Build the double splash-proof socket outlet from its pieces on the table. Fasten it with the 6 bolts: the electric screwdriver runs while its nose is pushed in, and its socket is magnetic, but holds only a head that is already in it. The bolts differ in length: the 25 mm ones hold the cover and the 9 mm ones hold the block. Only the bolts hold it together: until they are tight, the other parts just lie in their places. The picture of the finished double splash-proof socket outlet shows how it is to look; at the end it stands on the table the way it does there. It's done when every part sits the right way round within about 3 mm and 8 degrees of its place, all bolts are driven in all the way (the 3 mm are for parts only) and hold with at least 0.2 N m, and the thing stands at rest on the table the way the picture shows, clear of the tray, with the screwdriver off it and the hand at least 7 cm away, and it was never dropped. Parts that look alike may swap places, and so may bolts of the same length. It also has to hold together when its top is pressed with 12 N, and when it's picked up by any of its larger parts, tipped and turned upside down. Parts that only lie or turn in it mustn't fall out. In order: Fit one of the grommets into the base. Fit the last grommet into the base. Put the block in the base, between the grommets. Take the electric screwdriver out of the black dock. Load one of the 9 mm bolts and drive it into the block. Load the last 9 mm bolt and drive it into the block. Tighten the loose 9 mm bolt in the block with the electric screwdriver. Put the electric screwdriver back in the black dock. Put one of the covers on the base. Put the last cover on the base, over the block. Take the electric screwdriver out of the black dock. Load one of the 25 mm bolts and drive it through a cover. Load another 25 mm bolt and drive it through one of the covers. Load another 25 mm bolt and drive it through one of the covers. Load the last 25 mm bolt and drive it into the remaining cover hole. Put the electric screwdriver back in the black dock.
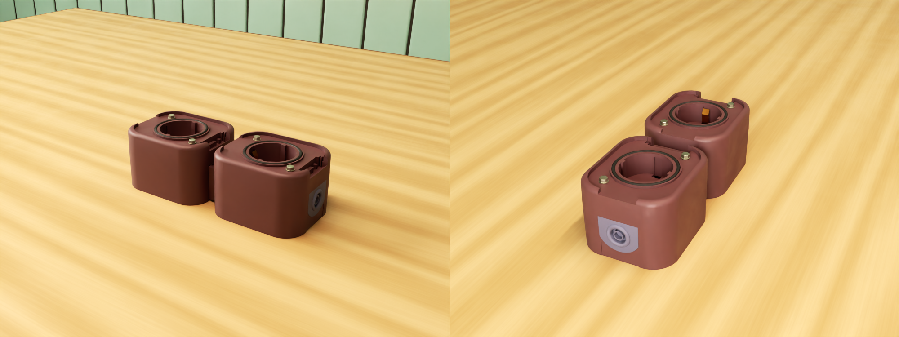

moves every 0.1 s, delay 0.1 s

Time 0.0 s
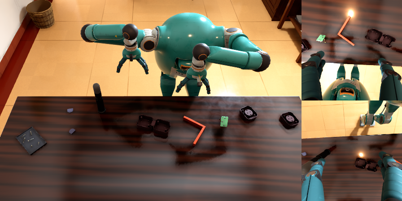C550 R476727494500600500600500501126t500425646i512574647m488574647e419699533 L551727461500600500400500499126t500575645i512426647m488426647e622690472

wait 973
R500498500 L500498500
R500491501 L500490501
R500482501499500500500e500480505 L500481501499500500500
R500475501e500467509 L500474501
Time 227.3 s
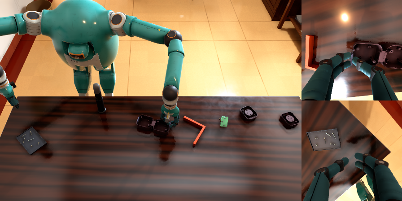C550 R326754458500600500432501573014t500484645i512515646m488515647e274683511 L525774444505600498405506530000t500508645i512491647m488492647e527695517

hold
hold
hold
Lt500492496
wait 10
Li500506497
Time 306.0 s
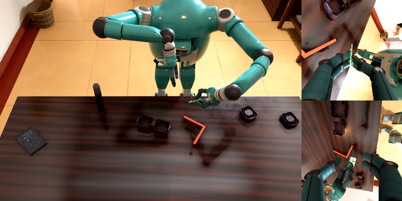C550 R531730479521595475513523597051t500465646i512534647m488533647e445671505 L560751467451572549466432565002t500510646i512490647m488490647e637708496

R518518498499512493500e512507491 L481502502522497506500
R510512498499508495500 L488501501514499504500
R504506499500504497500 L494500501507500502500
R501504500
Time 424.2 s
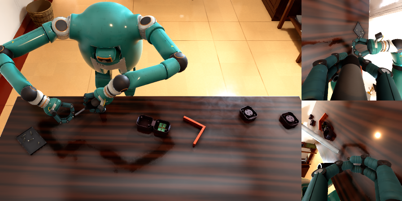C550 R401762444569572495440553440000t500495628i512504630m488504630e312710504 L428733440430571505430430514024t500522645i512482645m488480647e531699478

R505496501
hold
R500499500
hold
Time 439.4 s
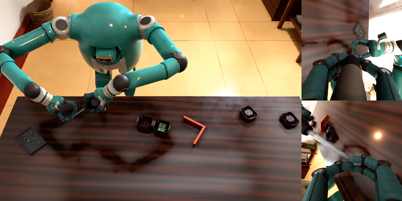C550 R405758444569572494440553440000t500495628i512505629m488504630e314709502 L428733440430572505430430514024t500522645i512482645m488479647e530699478

Rt500487502i500513501m500513500
R500501500t500488502m500510500
Rt500495500m500505500
hold
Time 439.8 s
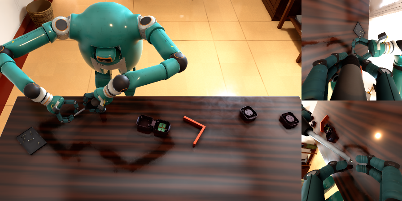C550 R405758444569572494440553440019t500481630i512517630m488517630e314709502 L427733440430571505430430514024t500522645i512482645m488479647e530699478

Rt500501499
R498498501
R495494501
R492486501
R490477501
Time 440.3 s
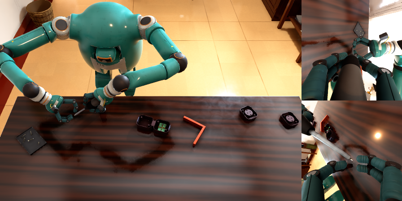C550 R404756444569572495440553440020t500481629i512518631m488518630e313709502 L428733440430571505430430514024t500522645i512482645m488479647e530699478

R492472501 L505499501500500498500
R497473501 L512500502500499496500
R500480500 L524501503501498494500e513489507
R501491501e500494499 L536502504502497491500
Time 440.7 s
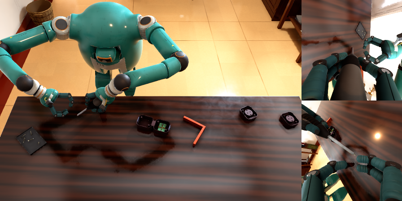C550 R401744444569572494440553440020t500481629i512518631m488518630e312704504 L431734440433574504427433513024t500522645i512482645m488479647e532698479

L544503505503496488500
L547502506502496487500
L548501506502496488500e521485518
R500501500 L549502507502496488500
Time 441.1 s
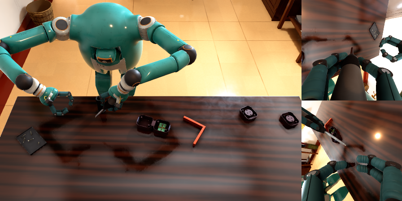C550 R401743445569572494440553440020t500481629i512518631m488518630e312702504 L451735442446584503416446506024t500522645i512482645m488479647e541693484

L549502507502496488500
L550506507502496488500
L550503505501496489500
L551504506501496488500
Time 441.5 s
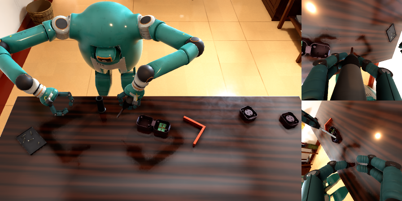C550 R401744444569572495440553440020t500481629i512518631m488518630e312702504 L473737445461592502408461499024t500522645i512482645m488479647e550688493

L549506506501495488500
L548506507501495488500e514492519
L548507506501495486500
L547508505500494485500
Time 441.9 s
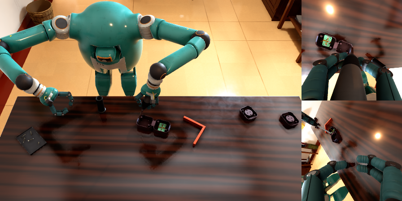C550 R401743444569572494440553440020t500481629i512518631m488518630e312701504 L495740448478598501403478492024t500522645i512482645m488479647e558686502

L545512505500494485500
L542513506500494486500
L533513505500495489500
L521512503
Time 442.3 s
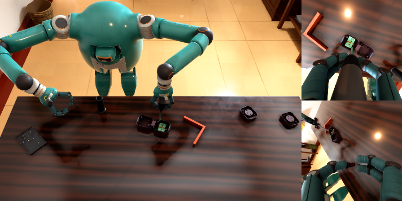C550 R401744444569572495440553440020t500481629i512518631m488518630e312701504 L515746450499600500401499483024t500522645i512482645m488479647e562685508

L510508502500500498500
L503503501
hold
hold
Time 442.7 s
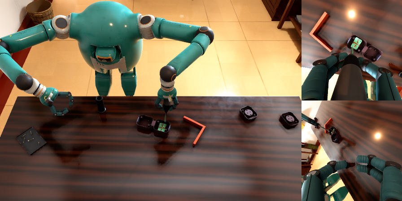C550 R401744444569572495440553440020t500481629i512518631m488518630e312701504 L519749451502600500402502482024t500522645i512482645m488480647e563685510

hold
L500499500
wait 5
Li500513495
hold
hold
hold
hold
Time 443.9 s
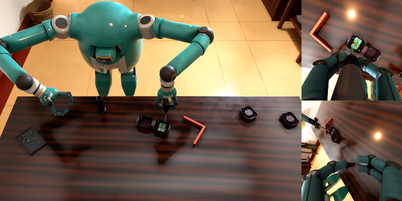C550 R401744444569572495440553440020t500481629i512518631m488518630e312701504 L519749451502600500402502482024t500522645i512482645m488480647e563685510

hold
hold
hold
hold
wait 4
